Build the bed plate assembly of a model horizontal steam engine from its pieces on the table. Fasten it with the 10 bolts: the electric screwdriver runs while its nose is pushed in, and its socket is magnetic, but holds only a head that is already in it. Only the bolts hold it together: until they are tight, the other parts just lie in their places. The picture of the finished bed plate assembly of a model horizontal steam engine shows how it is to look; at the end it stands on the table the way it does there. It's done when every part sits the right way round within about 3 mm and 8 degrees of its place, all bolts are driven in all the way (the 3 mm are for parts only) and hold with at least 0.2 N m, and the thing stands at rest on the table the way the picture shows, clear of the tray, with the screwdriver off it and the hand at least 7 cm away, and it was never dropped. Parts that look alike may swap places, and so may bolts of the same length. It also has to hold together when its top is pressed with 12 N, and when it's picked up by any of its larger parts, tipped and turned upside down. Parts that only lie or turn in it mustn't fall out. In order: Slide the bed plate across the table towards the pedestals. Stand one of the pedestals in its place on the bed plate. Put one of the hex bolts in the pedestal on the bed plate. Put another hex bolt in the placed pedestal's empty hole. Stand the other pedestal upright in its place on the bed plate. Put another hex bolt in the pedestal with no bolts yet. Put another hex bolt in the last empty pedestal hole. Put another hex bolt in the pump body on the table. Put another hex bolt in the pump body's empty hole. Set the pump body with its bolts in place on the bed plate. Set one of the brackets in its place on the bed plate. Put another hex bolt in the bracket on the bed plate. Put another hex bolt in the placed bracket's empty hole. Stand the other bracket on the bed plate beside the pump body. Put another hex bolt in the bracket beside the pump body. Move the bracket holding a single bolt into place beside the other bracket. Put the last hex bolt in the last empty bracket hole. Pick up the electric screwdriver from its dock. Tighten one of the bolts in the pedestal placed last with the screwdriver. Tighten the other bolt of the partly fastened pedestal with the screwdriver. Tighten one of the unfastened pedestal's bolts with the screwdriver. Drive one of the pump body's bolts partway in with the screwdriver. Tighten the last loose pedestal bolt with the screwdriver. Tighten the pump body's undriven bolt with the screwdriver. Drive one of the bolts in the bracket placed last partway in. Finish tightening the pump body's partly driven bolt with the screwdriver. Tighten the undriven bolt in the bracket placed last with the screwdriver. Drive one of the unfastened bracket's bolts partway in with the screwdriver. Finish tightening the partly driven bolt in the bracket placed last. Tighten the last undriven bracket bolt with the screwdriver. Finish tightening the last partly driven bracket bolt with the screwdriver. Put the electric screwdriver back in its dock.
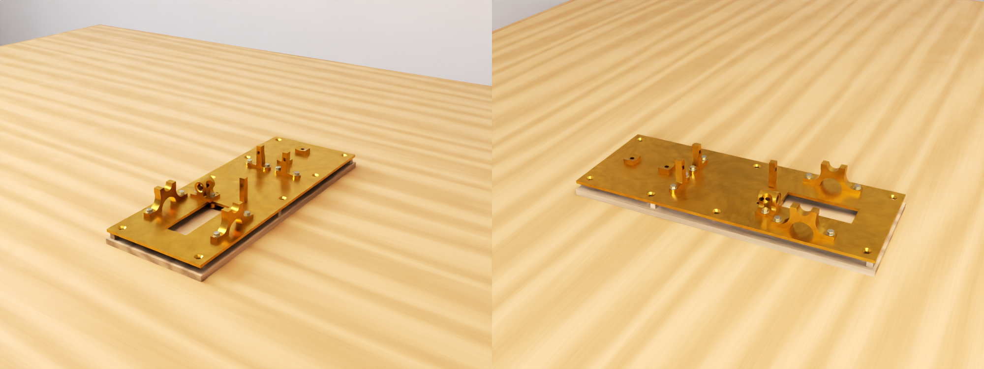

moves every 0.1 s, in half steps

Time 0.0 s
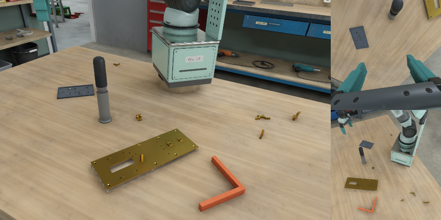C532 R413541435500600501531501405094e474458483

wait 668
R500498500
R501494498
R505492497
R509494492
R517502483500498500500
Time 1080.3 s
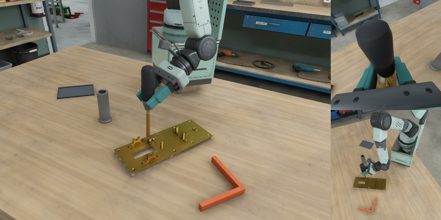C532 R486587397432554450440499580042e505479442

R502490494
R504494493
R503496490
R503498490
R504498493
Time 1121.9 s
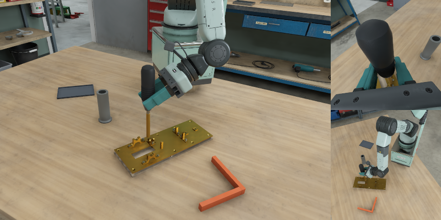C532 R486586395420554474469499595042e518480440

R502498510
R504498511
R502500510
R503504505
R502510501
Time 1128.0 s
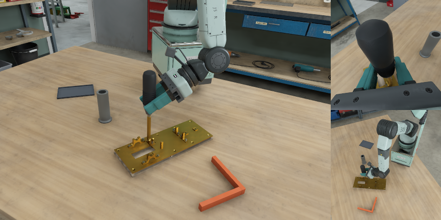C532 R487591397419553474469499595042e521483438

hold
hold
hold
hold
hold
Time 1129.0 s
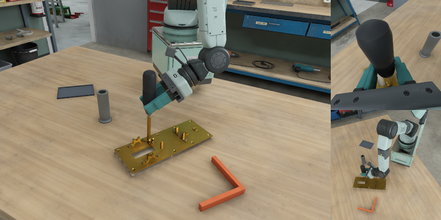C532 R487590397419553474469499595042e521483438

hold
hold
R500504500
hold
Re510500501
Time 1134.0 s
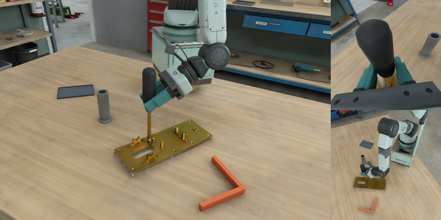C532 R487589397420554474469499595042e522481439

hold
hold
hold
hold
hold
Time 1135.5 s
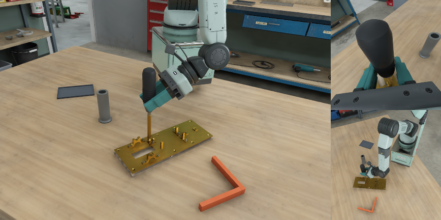C532 R487589397420554474469499595042e522481439

hold
hold
hold
hold
hold
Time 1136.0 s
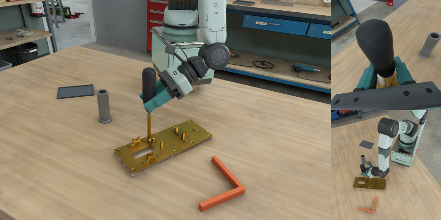C532 R487589397420554474469499595042e522481439

hold
hold
hold
hold
hold
hold
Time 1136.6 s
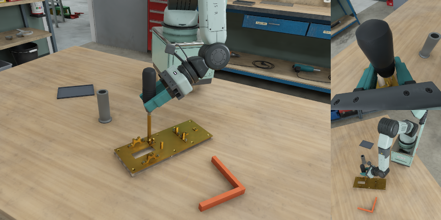C532 R487589397420554474469499595042e522481439

hold
hold
hold
hold
hold
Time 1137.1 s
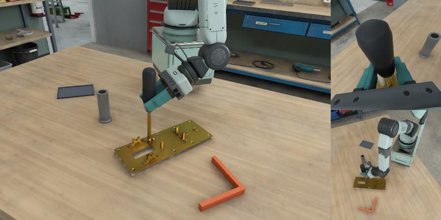C532 R487589397420554474469499595042e522481439

hold
hold
hold
hold
hold
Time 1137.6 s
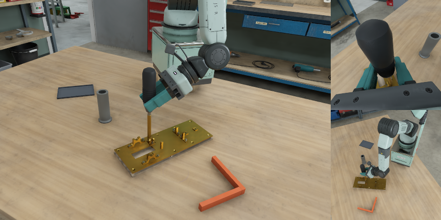C532 R487589397420554474469499595042e522481439

hold
hold
hold
hold
hold
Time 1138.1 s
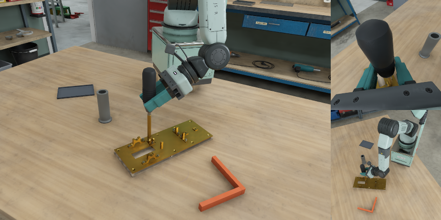C532 R487589397420554474469499595042e522481439

hold
hold
hold
hold
hold
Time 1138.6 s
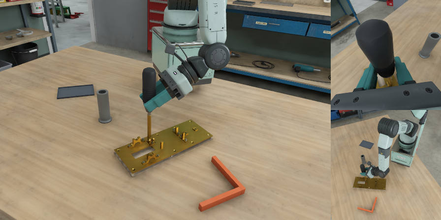C532 R487589397420554474469499595042e522481439

hold
hold
hold
hold
hold
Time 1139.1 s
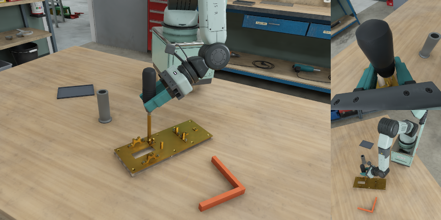C532 R487589397420554474469499595042e522481439

hold
hold
hold
hold
hold
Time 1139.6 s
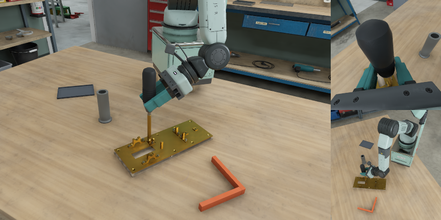C532 R487589397420554474469499595042e522481439

hold
hold
hold
hold
hold
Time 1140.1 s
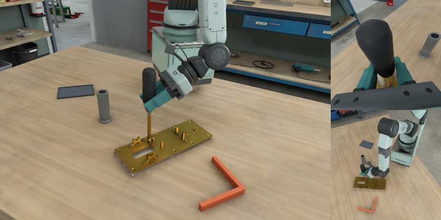C532 R487589397420554474469499595042e522481439

hold
hold
hold
hold
hold
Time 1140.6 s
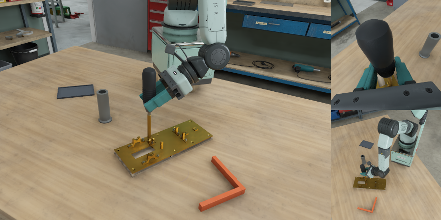C532 R487589397420554474469499595042e522481439

hold
hold
hold
hold
hold
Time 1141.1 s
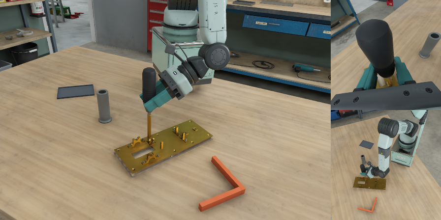C532 R487589397420554474469499595042e522481439

hold
hold
hold
hold
hold
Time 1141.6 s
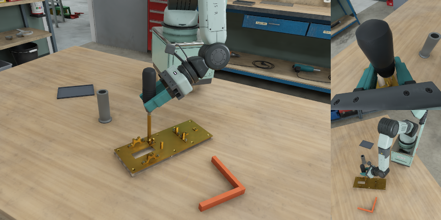C532 R487589397420554474469499595042e522481439

hold
hold
hold
hold
hold
hold
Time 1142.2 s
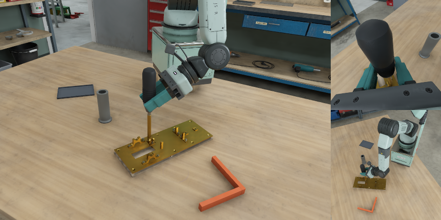C532 R487589397420554474469499595042e522481439

hold
hold
hold
hold
hold
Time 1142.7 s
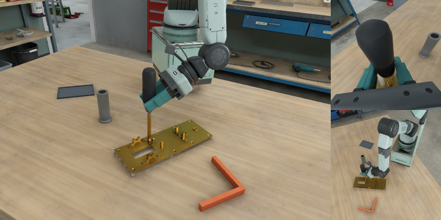C532 R487589397420554474469499595042e522481439

hold
hold
hold
hold
hold
hold
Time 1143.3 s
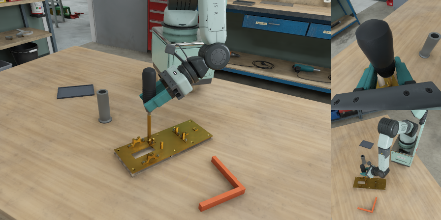C532 R487589397420554474469499595042e522481439

hold
hold
hold
hold
hold
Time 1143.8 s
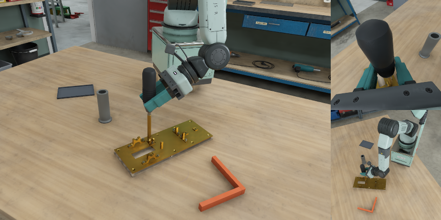C532 R487589397420554474469499595042e522481439

hold
hold
hold
hold
hold
hold
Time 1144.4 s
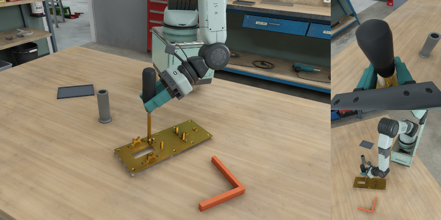C532 R487589397420554474469499595042e522481439

hold
hold
hold
hold
hold
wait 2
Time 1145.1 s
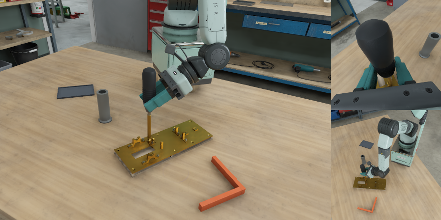C532 R487589397420554474469499595042e522481439

hold
hold
hold
hold
hold
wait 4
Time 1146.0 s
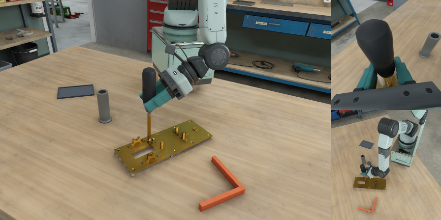C532 R487589397420554474469499595042e522481439

hold
hold
hold
hold
hold
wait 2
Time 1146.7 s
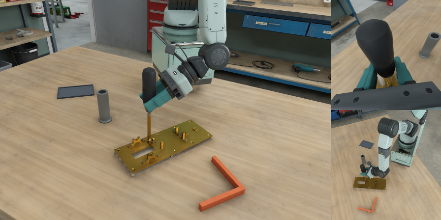C532 R487589397420554474469499595042e522481439

hold
hold
hold
hold
hold
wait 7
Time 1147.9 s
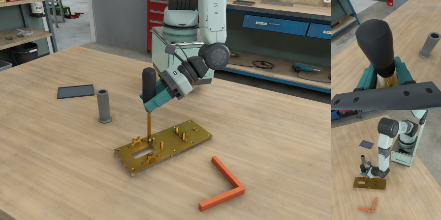C532 R487589397420554474469499595042e522481439

hold
hold
hold
hold
hold
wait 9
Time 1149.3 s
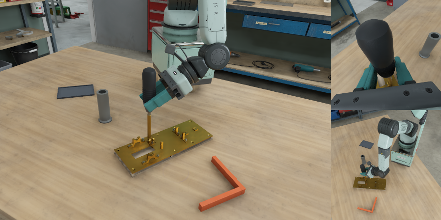C532 R487589397420554474469499595042e522481439

hold
hold
hold
hold
hold
hold
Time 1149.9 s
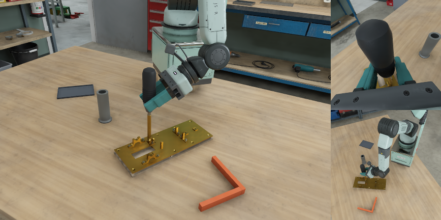C532 R487589397420554474469499595042e522481439

hold
hold
hold
hold
hold
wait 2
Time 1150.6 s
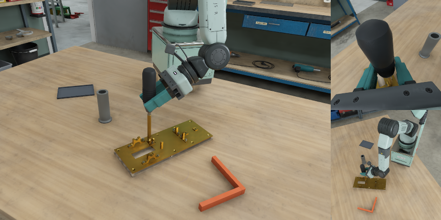C532 R487589397420554474469499595042e522481439

hold
hold
hold
hold
hold
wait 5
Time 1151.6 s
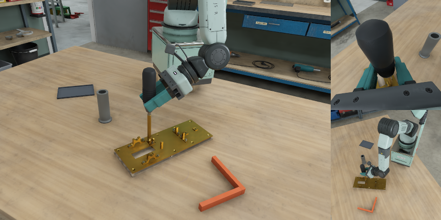C532 R487589397420554474469499595042e522481439

hold
hold
hold
hold
hold
hold
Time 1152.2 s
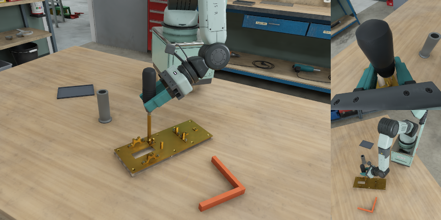C532 R487589397420554474469499595042e522481439

hold
hold
hold
hold
hold
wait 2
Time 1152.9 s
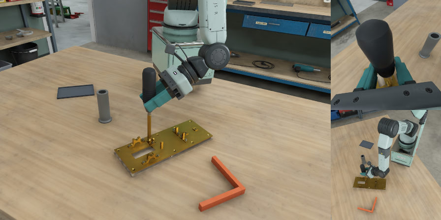C532 R487589397420554474469499595042e522481439

hold
hold
hold
hold
hold
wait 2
